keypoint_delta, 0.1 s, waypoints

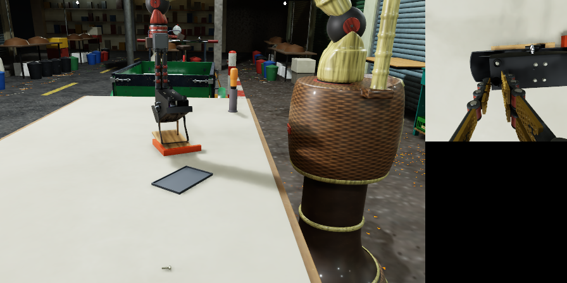R -192 205 1305, 0 100 0, 32 0 -95, 21. Base. Camera 400, 0 31 95, 100 -1 0

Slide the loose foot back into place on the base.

R501500499503500490494500514 B500500500
